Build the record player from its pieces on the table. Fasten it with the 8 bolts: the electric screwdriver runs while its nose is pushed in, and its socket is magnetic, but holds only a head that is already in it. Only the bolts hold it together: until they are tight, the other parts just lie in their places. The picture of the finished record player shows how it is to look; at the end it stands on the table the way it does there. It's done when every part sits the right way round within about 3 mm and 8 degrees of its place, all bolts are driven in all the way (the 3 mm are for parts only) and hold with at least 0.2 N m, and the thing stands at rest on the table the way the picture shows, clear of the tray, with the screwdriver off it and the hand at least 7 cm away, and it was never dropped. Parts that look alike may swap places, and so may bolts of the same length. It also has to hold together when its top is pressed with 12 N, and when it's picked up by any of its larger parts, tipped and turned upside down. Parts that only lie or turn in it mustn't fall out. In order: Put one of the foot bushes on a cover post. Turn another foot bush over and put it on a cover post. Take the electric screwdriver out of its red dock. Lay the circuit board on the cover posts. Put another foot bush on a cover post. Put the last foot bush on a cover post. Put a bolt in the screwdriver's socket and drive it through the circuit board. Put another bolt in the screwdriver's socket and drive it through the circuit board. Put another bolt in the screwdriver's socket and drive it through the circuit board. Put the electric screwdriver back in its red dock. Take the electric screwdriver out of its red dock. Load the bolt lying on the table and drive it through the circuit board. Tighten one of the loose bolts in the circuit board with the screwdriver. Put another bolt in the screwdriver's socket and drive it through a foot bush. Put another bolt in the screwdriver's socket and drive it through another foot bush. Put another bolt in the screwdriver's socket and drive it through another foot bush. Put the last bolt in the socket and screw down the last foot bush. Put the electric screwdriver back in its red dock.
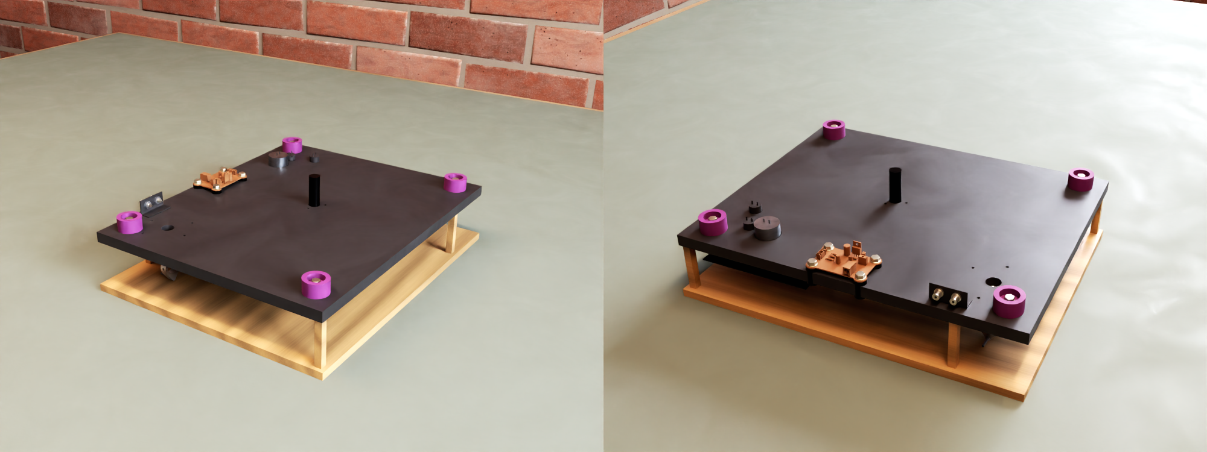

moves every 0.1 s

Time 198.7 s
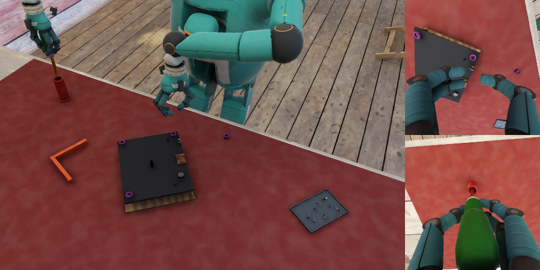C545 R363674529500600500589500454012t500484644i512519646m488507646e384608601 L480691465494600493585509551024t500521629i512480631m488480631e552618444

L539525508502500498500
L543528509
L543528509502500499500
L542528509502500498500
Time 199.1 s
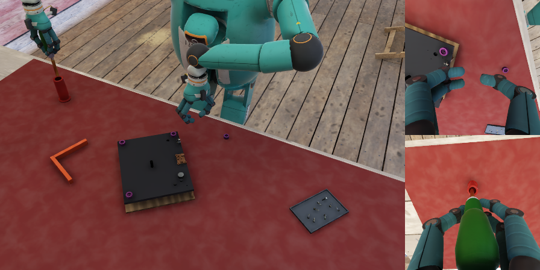C545 R363674529500600500589500454012t500484644i512519646m488507646e384608601 L498703468496600496585506552024t500521629i512479631m488480631e566623443

L543529509502500498500
L543529510502500498500
L543529510502500498500
L535528508502500499500
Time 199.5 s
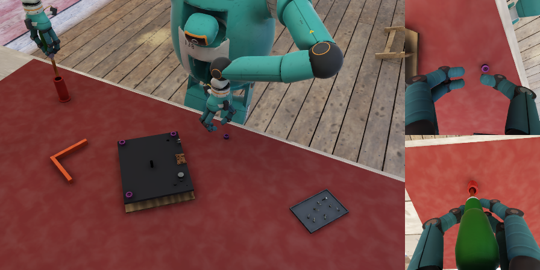C545 R363674529500600500589500454012t500484644i512519646m488507646e384608601 L517716473499600499586502552024t500521629i512479631m488480631e580630444

L524526505
L512521502501500499500
L504514501
L499506501
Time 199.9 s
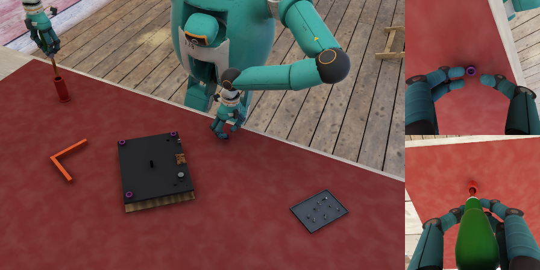C545 R363674529500600500589500454012t500484644i512519646m488507646e384608601 L523725474500600500586500552024t500521629i512479631m488480631e585635446

L499502500
hold
hold
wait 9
L500503499
